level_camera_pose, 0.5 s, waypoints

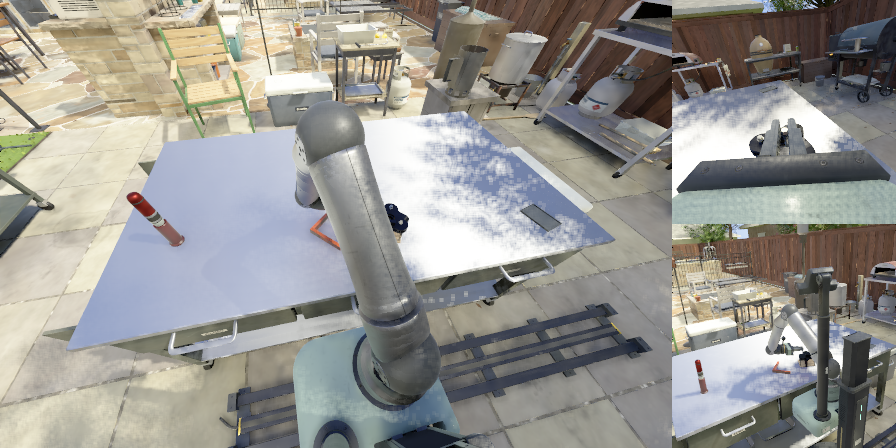R 134 510 473, 99 14 -7, -7 4 -100, 10. Base. Head -13 52. Camera 652, 0 78 62, 100 0 0
R534628368599514493493504400010 B500500500 E500500

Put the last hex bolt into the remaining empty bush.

R534632368599515493492504400000
